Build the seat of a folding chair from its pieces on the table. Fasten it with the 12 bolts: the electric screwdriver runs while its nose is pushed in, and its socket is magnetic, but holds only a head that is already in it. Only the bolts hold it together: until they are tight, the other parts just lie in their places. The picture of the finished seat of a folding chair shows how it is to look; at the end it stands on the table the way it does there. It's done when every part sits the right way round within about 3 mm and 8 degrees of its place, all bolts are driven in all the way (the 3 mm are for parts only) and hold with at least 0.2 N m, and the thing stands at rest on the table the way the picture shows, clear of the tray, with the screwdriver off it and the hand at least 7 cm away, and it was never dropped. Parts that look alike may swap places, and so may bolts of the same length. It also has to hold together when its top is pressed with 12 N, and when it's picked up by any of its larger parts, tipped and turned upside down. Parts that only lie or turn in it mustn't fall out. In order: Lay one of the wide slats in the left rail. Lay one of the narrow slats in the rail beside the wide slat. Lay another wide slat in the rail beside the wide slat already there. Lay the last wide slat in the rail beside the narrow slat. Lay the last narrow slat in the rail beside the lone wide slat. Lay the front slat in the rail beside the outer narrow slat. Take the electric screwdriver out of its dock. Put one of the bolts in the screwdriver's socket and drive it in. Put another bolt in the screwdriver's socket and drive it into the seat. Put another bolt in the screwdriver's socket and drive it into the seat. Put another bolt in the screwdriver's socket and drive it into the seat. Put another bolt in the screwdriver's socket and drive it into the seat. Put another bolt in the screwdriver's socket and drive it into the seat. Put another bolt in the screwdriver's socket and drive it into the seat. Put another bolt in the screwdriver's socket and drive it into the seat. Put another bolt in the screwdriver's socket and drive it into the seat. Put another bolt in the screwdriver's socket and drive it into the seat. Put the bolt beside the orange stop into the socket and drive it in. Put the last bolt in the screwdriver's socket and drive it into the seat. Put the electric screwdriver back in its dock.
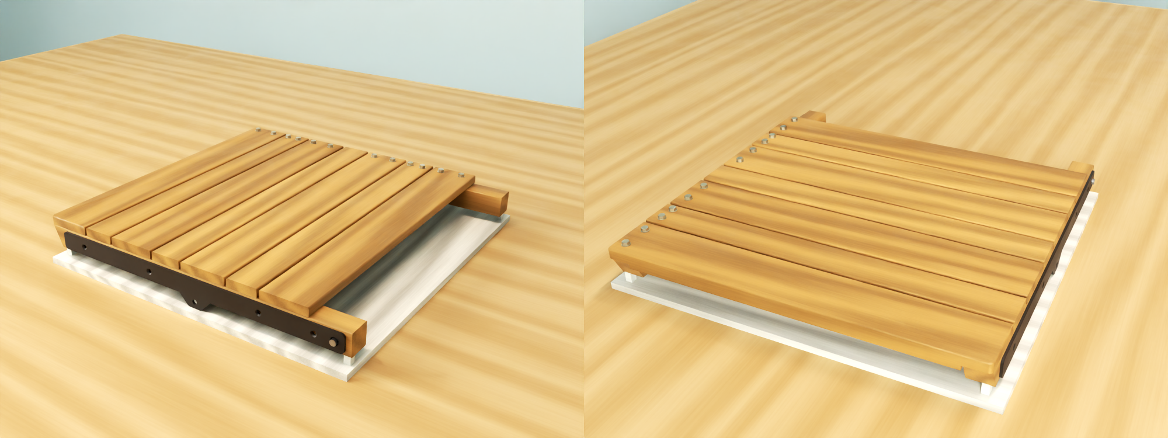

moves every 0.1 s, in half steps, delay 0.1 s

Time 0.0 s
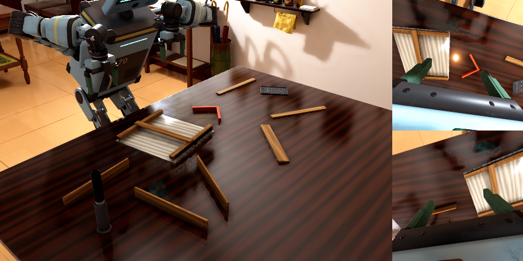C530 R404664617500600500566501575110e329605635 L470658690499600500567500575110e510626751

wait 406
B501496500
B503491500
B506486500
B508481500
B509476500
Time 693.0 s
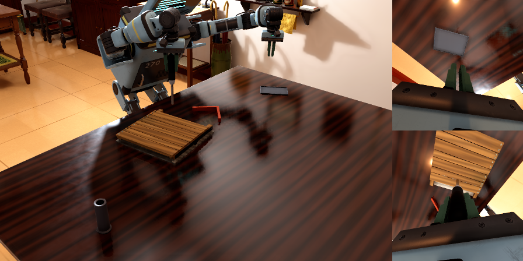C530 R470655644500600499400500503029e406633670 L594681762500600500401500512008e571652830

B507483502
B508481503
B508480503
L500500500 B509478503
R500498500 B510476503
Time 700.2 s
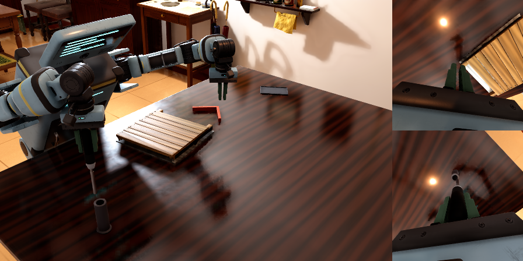C530 R421656492500600499401500487029e353634510 L523681629500600500400500497008e490652693

R512532492500498500500
R511540495
R506552498e486514490
R501564502
R500568500
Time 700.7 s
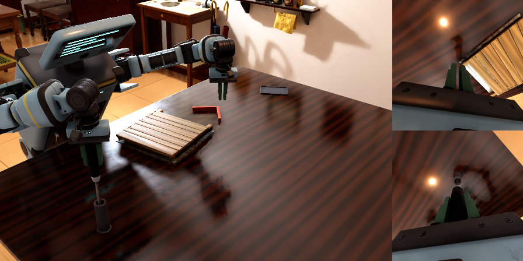C530 R423670491500600499401500486029e352639507 L523681629500600500400500497008e490652693

R502568499
R499560498
R494550499e487518492
R496538501
R498528501
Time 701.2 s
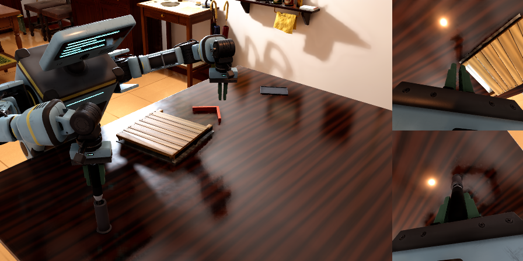C530 R422685490500600499401500485029e349645504 L523681629500600500400500497008e491652693

R500516500
R500514500
hold
hold
hold
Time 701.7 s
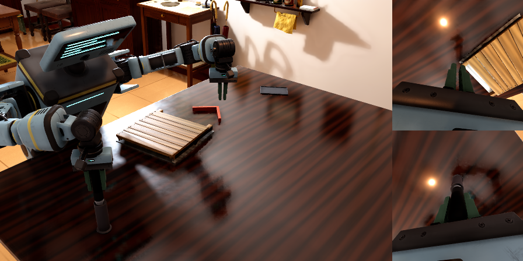C530 R423689491501600499401500485029e348647503 L524681629500600500400500497008e491653692

hold
hold
R497500499
R498502501
hold
R500498500500500500500
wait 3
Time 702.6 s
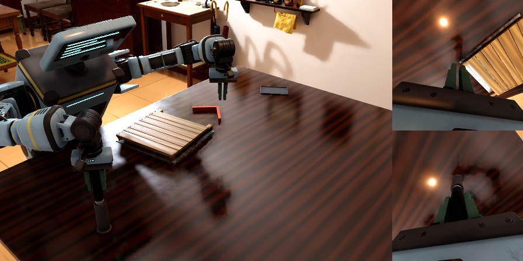C530 R423689491501600499401501486029e347647503 L523681629500600500400500497008e491653692

hold
hold
R498500501499500503531
hold
R500500500
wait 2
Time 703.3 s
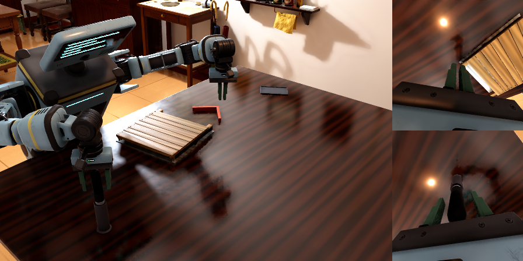C530 R423689491500600499401500486060e348647503 L523681629500600500400500497008e491653692

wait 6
R500494500
R500486500
R501470502
R500454500
R502440499
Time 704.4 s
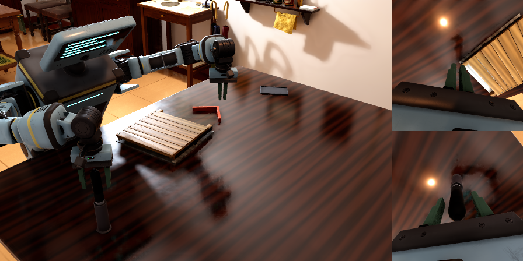C530 R423684491500600499401500486060e349645504 L523681629500600500400500497008e491653692

R503432501
R501434502
R500438500
R500452500
R500468500
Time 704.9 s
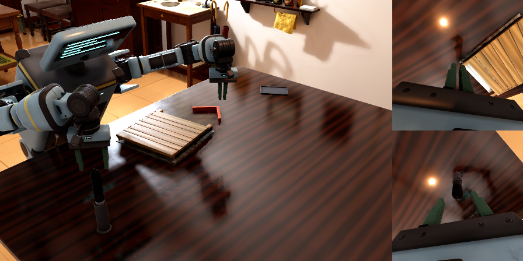C530 R423669491500600499401500486060e352638508 L523681629500600500400500497008e491653692

R500484500
hold
hold
hold
hold
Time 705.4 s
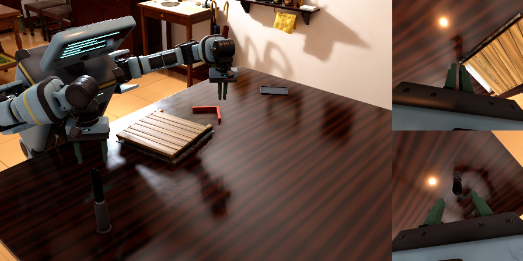C530 R423664491500600499401500486060e353636509 L523681629500600500400500497008e491653692

hold
hold
hold
hold
hold
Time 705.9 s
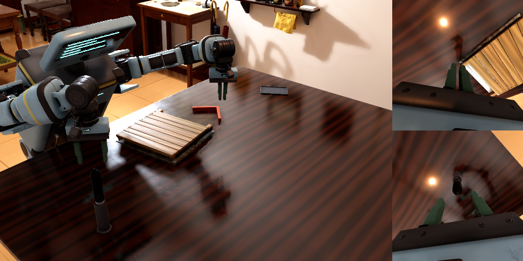C530 R423664491500600499401500486060e353636509 L523681629500600500400500497008e491653692

done
